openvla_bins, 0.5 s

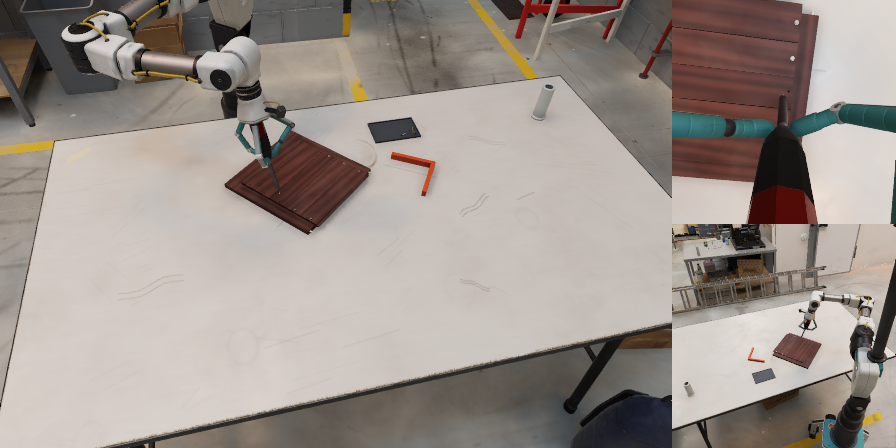R -171 -150 1312, 14 74 66, -86 43 -29, 18, tips 0 -16 166, 13 6 167, -15 7 166. Base. Camera 1783, 1 -66 -76

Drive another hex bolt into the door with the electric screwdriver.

127 129 128 128 128 128 4 128 128 128 127 129 128 128 128 128 128 128 128
